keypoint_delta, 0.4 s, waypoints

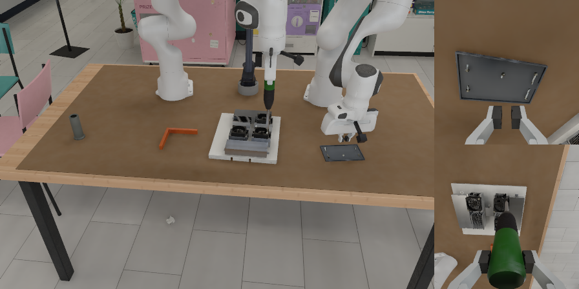R 165 621 1249, 1 100 1, -13 1 -99, 37. L 450 864 1213, -9 100 1, -97 -9 -21, 11. Camera 939, -2 59 81, 100 3 0

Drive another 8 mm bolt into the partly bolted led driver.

R500499500494500464504499537 L495510502518503504519499490
